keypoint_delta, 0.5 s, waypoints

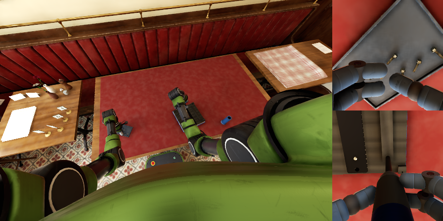R 122 834 456, -1 100 -1, -88 -1 -48, 18, tips 0 -17 127, 12 20 130, -12 16 129. L -390 951 284, -8 99 10, 43 13 -89, 3, tips 0 10 130, 12 -9 131, -12 -10 131. Base. Camera 1738, 0 89 45, 100 0 0

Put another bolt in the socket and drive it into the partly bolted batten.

R501511499486501492512501506t500518490i500483492m500488494 L494509514508500475524504488t500499500i500500500m500500500 B500500500
